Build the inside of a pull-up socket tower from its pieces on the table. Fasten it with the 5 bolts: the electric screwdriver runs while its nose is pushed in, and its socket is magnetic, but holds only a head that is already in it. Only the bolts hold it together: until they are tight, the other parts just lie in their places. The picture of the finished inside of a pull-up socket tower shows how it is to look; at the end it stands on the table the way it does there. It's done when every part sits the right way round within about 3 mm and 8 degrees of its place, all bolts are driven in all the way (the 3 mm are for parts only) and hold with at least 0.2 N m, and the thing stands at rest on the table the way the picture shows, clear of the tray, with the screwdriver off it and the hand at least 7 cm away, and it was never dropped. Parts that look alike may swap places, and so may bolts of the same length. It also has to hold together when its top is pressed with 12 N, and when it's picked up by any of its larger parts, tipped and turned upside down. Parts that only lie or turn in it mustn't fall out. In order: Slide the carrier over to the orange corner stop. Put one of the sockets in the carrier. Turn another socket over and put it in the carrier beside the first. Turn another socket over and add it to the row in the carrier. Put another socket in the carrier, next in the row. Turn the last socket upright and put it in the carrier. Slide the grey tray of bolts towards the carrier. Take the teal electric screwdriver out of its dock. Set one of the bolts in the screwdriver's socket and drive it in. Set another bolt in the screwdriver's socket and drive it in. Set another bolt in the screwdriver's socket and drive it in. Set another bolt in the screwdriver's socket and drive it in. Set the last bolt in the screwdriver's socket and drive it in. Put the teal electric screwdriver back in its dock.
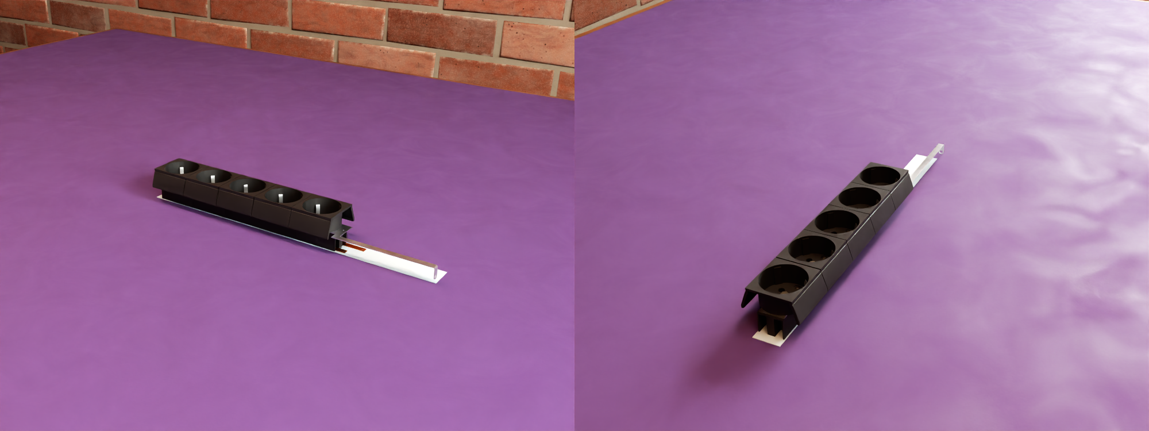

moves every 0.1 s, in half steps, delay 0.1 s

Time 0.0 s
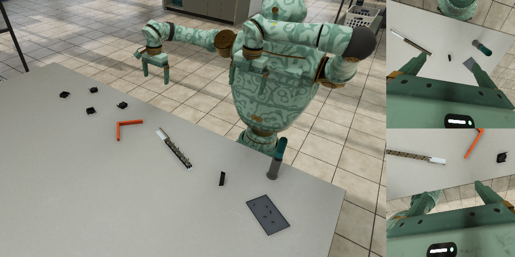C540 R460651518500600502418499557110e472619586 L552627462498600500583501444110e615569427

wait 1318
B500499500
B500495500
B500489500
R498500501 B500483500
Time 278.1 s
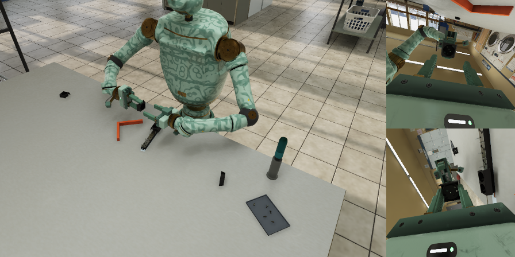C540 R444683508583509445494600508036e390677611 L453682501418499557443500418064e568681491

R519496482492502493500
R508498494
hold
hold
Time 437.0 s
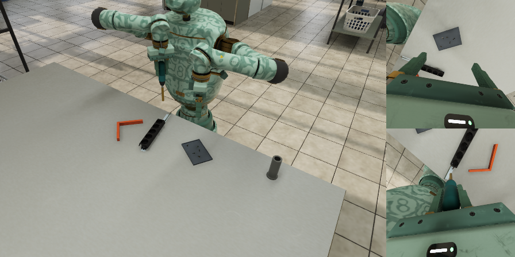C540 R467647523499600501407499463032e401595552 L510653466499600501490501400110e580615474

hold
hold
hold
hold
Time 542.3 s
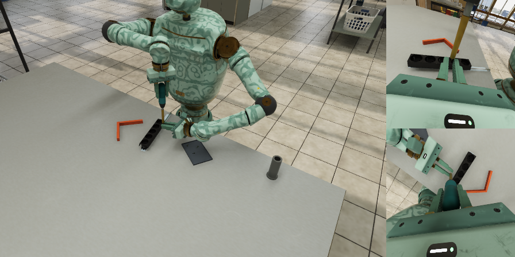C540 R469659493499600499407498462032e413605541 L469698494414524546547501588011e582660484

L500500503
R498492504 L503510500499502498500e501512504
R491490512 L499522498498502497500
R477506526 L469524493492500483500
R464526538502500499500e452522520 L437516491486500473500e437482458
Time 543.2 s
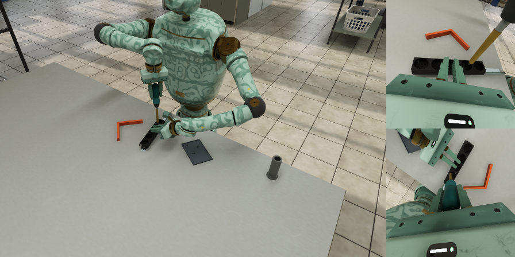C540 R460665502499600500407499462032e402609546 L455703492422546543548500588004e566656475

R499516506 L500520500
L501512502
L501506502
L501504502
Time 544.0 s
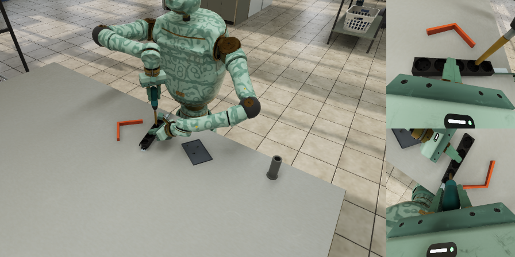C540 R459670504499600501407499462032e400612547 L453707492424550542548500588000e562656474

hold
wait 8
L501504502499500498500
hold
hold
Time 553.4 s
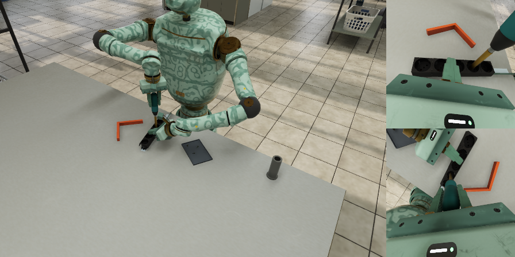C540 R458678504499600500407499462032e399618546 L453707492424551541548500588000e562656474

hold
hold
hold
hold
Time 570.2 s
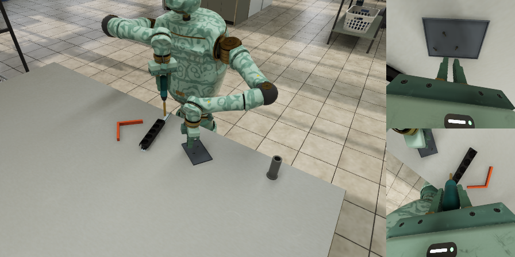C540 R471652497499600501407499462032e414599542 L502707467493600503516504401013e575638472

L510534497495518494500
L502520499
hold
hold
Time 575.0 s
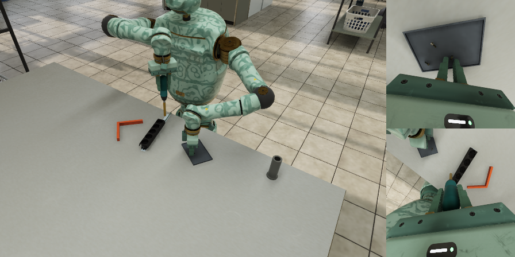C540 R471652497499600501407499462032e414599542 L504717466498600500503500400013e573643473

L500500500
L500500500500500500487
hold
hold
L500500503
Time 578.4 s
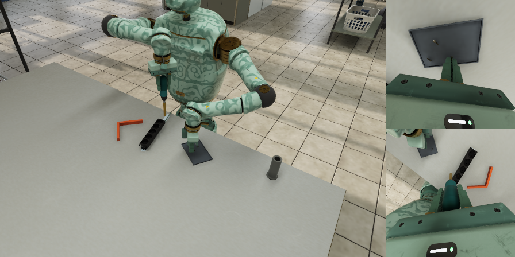C540 R471652497499600501407499462032e414599542 L503711466496600501507501400002e574641472

L478460527524436524500
L472484532532424528500
L470496533538422529500e535500516
L470498533542424525500
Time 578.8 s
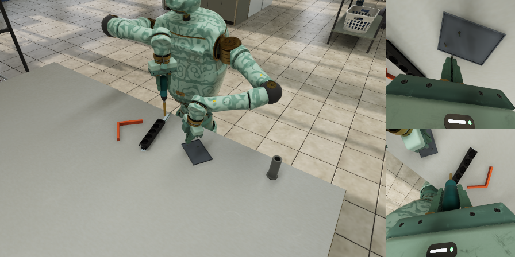C540 R471652497499600501407499462032e414599542 L499704472476596512549523416002e580638474

L470498533548426523500
L470496533554426521500
L472494532558430519500
L472494532562434515500
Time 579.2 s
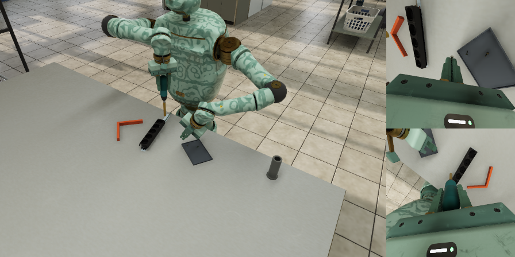C540 R471652497499600501407499462032e414600542 L493703479452584525576555465002e586639478

L472494532567438511500
L473494531570442509500
L475494530573446506500
L475494530578452505500
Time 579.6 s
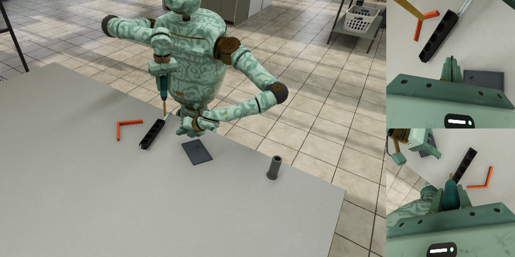C540 R471652497499600501407499462032e414600542 L487702486432564536573562529002e589642480

L475492530579456504500
L473492531580462501500
L475492532584468500500e497556522
L470490533572476502500e492566526
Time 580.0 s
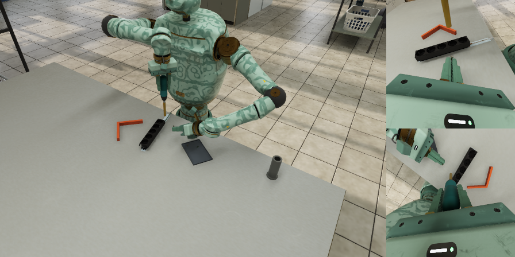C540 R471652497499600501407499462032e414600542 L481701492419539544556530577002e589649482

L462488532554484501500e486562524
L459488529533492500500e481548515
L466490524
L478494514503498500500e489520506
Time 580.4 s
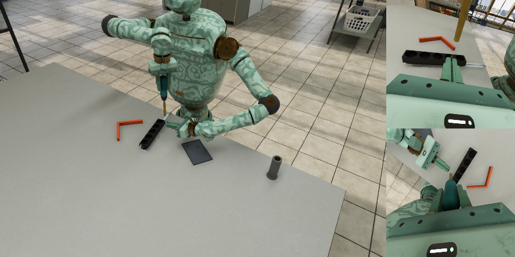C540 R471652497499600501407499462032e414599542 L474699498414523546548501588002e586661487

L492496506500500500500
L500498503
hold
hold
hold
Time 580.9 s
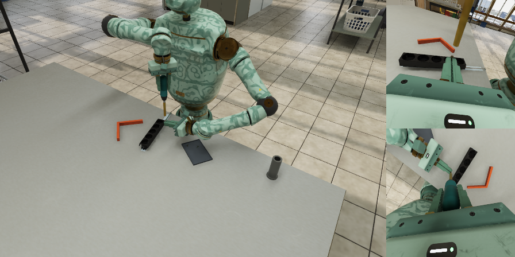C540 R471652497499600501407499462032e414600542 L472698499414523546548500588002e585663487

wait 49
R501498502
R501510502
R501524502
R500528500
R500520500
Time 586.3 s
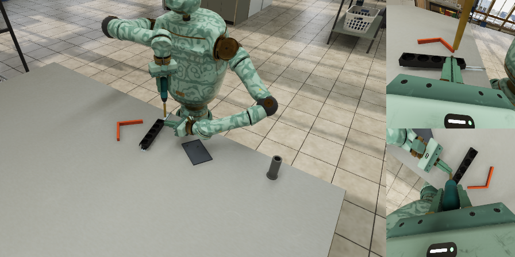C540 R471654497499600501407499462032e413601542 L472698499414523546548500588002e585663487

R501510502
R500506503
hold
R498502501
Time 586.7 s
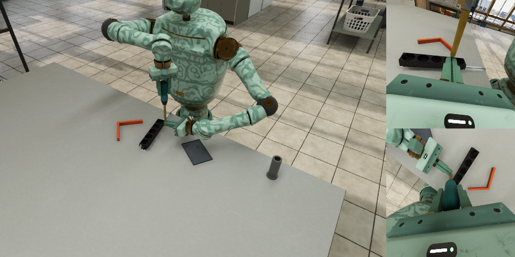C540 R471658497499600501407499462032e413603541 L472698499414523546548500588002e585663487

R501500502
hold
hold
hold
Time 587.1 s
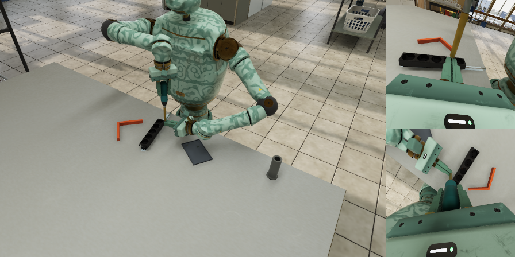C540 R471658497499600500407499462032e413604541 L472698499414523546548500588002e585663487

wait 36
R500498503500498500500
R500500503500486500500
R498500501502470499500e496524495
R500500500502462499500
R500500500500460500500
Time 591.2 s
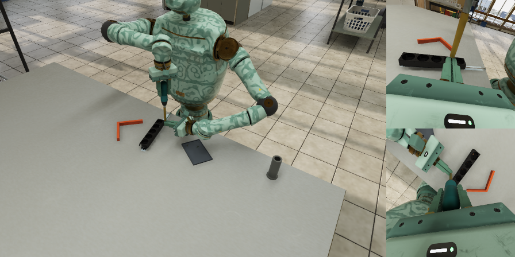C540 R471659497499600500412499453032e412606541 L472698499414523546548500588002e585663487

R501500502500460500500
R501498502500460500500
R501500502500460500500
R501500502500460500500
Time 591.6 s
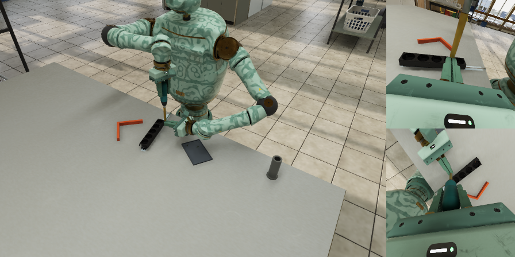C540 R471659497500600501429500429032e412610540 L472698499414523546548500588002e585663488

R501498502500460500500
R501498502500460500500
R501498502500460500500
R501498502502460499500
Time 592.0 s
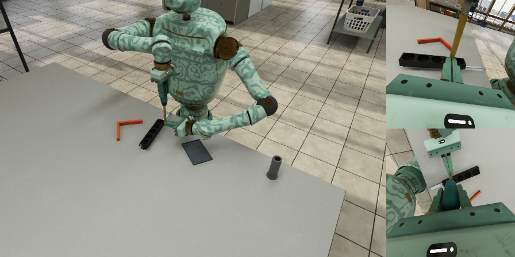C540 R472659497499600501453500412032e413613539 L472698499414523546548500588001e585663488

R501496502500460497500e499524496
R500498503499460498500
R501498502499460498500
R501496502502460499500
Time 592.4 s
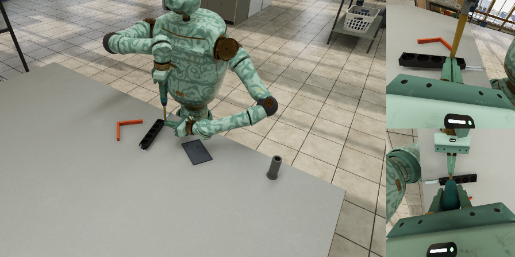C540 R472659497500600500481500402032e413618539 L472698499414523546548500588002e585663487

R501496502502460499500
R500498503500460497500
R500498503499462498500
R501498502500462500500
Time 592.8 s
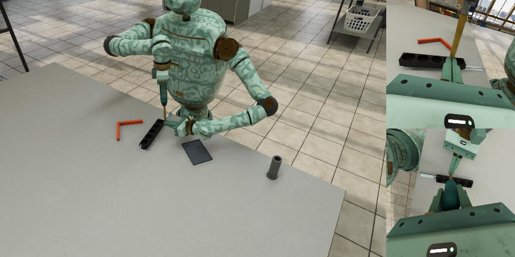C540 R472659498500600501510501401032e413621538 L472698499414523546548500588002e585663487

R503496500500464500500e508520497
R500496500502470499500
R500498500500482497500
hold
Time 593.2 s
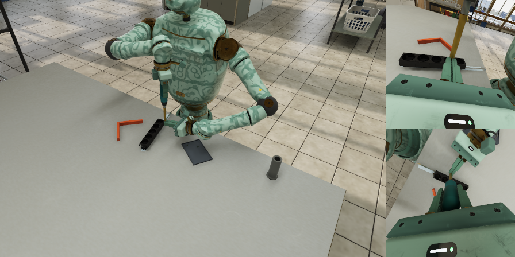C540 R472659498500600501535501406032e414624538 L472698499414523546548500588001e585663487

hold
hold
hold
hold
hold
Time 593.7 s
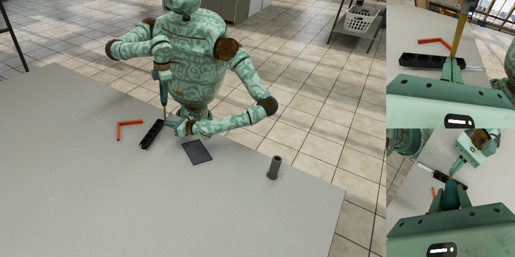C540 R472659498500600501538501407032e414625537 L472698499414523546548500588001e585663487

hold
hold
hold
hold
hold
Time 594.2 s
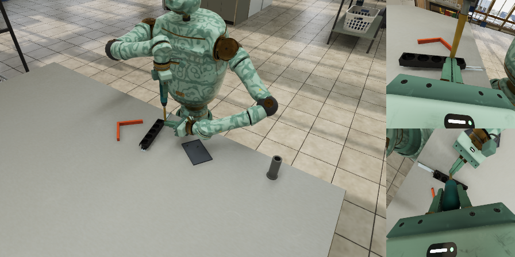C540 R472659498500600501538501407032e414625537 L472698499414523546548500588001e585663487

hold
hold
hold
hold
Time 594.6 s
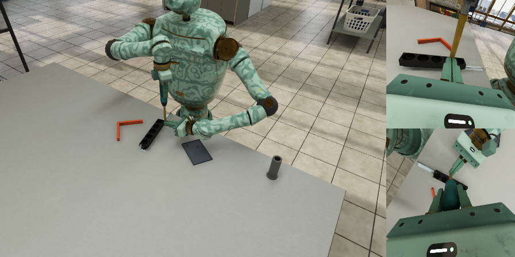C540 R472659498500600501538501407032e414625537 L472698499414523546548500588001e585663487

hold
hold
hold
hold
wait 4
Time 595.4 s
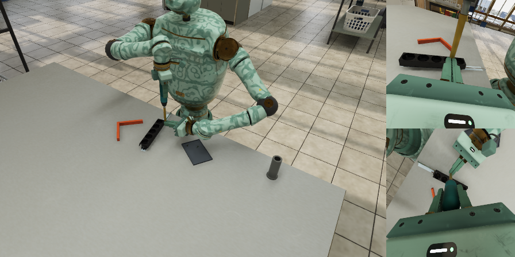C540 R472659498500600501538501407032e414625537 L472698499414523546548500588001e585663487

hold
hold
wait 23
L500500500500500500514
L500500500500500500509
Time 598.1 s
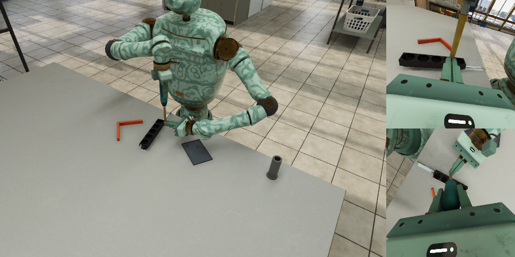C540 R472659498500600501538501407032e414625537 L472698499414523546548500588002e585663487

hold
hold
R498496501 L501502502
R493490501 L501512502
R483492501498500501500 L496522508498500494500e494510505
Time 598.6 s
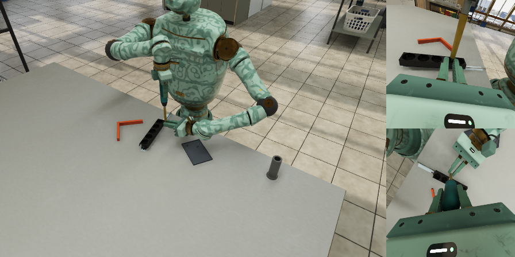C540 R472659498501600501538501407032e414625538 L472698499414523546548500588011e585663487

R460510498 L475522530490500480500
R444528496498500501500 L454514551484500469500
R434540493498500501500 L446508557481500466500e434454438
R441540493 L454506551482500471489
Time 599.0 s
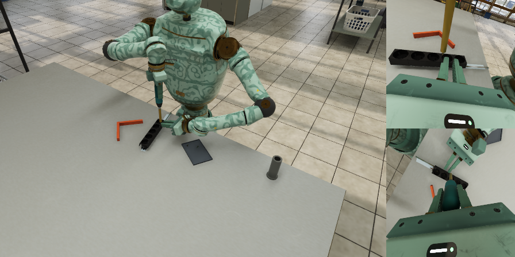C540 R465661497500600500538500407032e409627540 L467703504418535545548500588011e580662484

R464534495 L473512531488500481500
R486526498 L488520514
R497514500 L498520504498500497500
R501502502498500501500 L501512502
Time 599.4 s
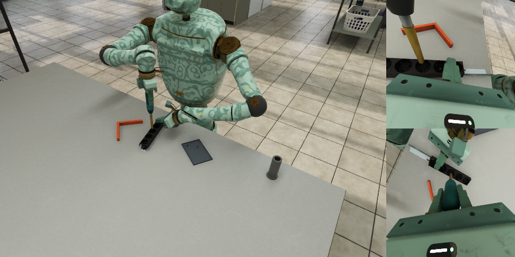C540 R456669496500600500538500407032e405635543 L460705512424550541548500588000e569656475

L500504500
L500504500
L500504500
R500498500
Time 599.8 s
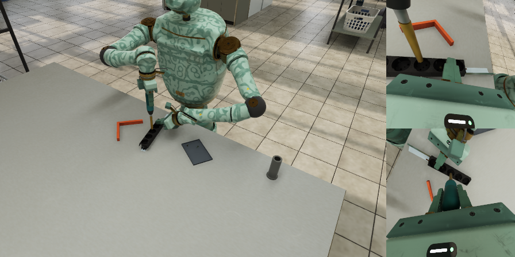C540 R456670496499600499538499407032e404635544 L459707512424550541548501588000e568657476

L501504502
hold
hold
hold
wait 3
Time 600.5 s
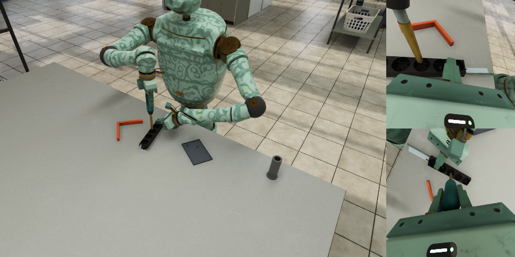C540 R456670496500600499538499407032e404635544 L459707512424550541548501588000e568657476

hold
hold
hold
hold
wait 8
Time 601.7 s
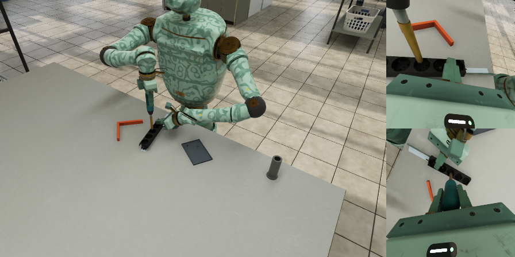C540 R456670496500600499538499407032e404635544 L459707512424550541548501588000e568657476

hold
hold
hold
hold
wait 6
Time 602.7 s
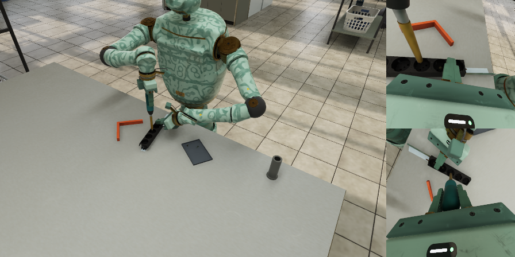C540 R456670496500600499538499407032e404635544 L459707512424550541548501588000e568657476

hold
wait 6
R501500502
R503512500
R503524500
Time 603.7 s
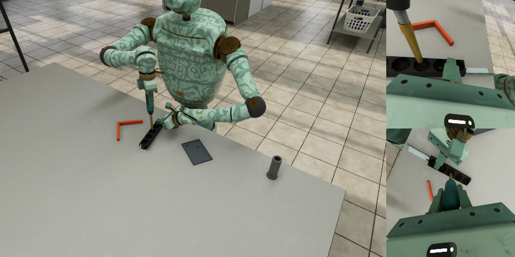C540 R457670496500600499538499407032e404635544 L459707512424550541548501588000e568657476

R501524502
R500518503
R498508501
R501502502e503512500
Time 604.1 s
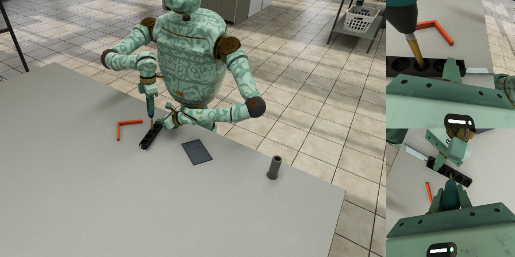C540 R457675496500600499538499407032e405639544 L459707512424550541548501588000e568657476

hold
hold
R499498498
hold
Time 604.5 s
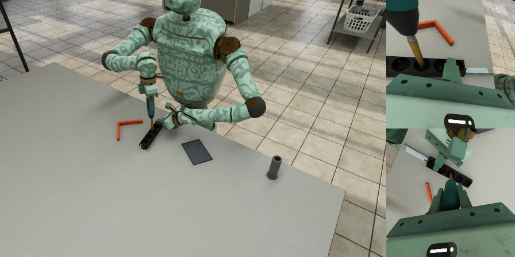C540 R457675496500600499538499407032e405641544 L459707512424550541548501588000e568657476

hold
R503498500
R502498503
R501498504
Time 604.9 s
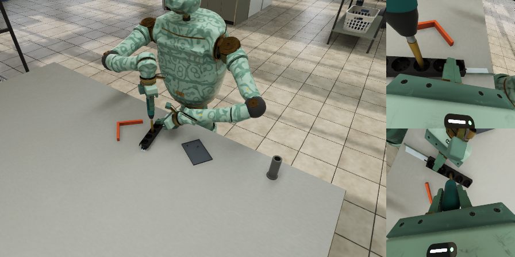C540 R457676496499600499538500407032e406641544 L459707512424550541548501588000e568657476

R498498504
R497498502
R497498500
R499498498
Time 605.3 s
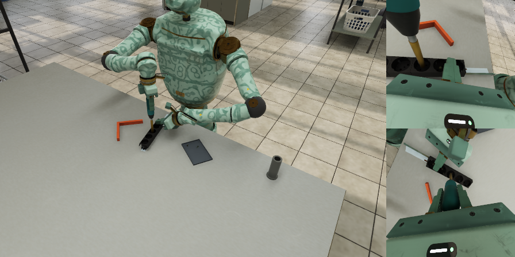C540 R457676496500600499538499407032e405641544 L459707512424550541548501588000e568657476

R502498499
hold
R501498502
hold
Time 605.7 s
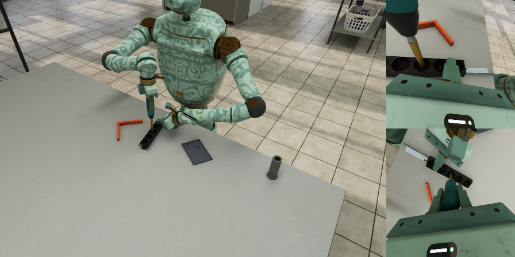C540 R457676496500600499538499407032e405641544 L459707512424550541548501588000e568657476

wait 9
R501500502
R501502502
R503504500
R503504500
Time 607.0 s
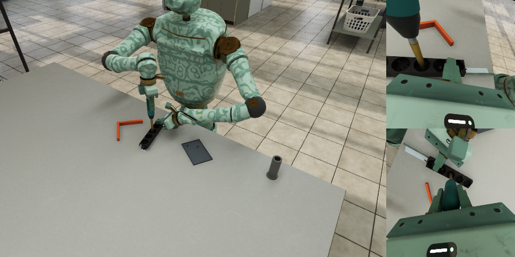C540 R457676496499600499538499407032e405642544 L459707512424550541548501588000e568657476

R500504500
R500506500
R500510500
R500510500
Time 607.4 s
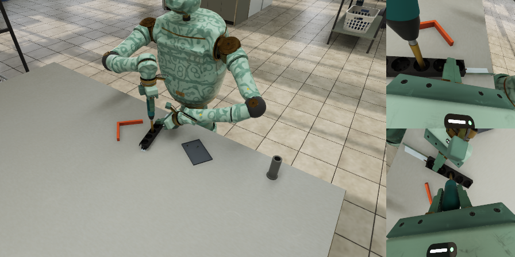C540 R457677496499600499538499407032e406642544 L459707512424550541548501588000e568657476

hold
R498508501
hold
hold
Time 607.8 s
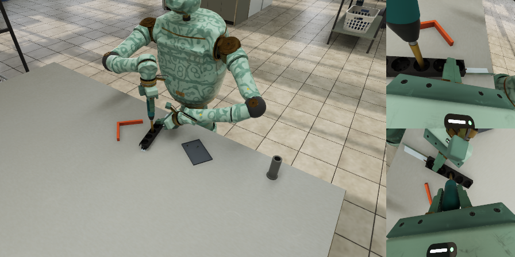C540 R457678496499600499538499407032e406643544 L459707512424550541548501588000e568657476

hold
hold
hold
hold
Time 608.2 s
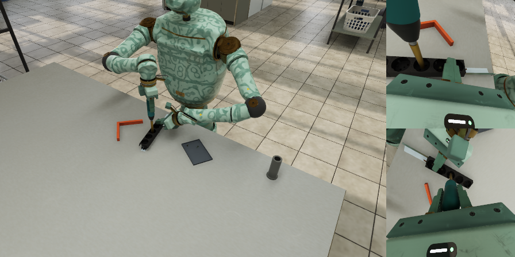C540 R457678496499600499538499407032e405643545 L459707512424550541548501588000e568657476

hold
hold
R500506500
hold
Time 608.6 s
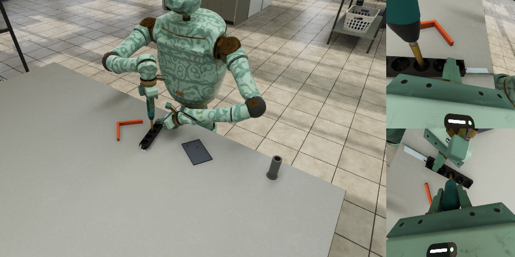C540 R457678496499600499538499407032e405643545 L459707512424550541548501588000e568657476

hold
R500506500
hold
hold
